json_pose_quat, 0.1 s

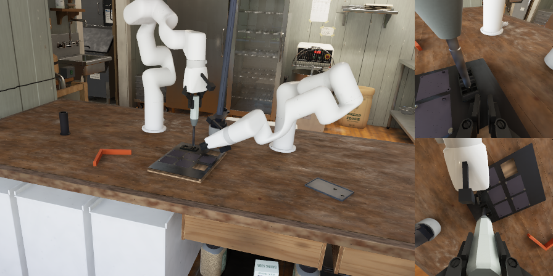R 288 -45 234, -1 1 -100, 86 -52 -1, 34. L 283 13 45, -38 -75 -54, -89 45 0, 12. Camera 1652 373 604, -91 -24 -35, -27 96 5
{"right": {"position": [0.288, -0.045, 0.234], "rotation": [0.006, -0.871, -0.491, 0.001], "gripper": 0.034}, "left": {"position": [0.283, 0.013, 0.045], "rotation": [0.409, 0.461, -0.747, 0.250], "gripper": 0.012}}

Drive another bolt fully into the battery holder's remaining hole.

{"right": {"position": [0.288, -0.045, 0.229], "gripper": 0.000}, "left": {"position": [0.283, 0.013, 0.043]}}
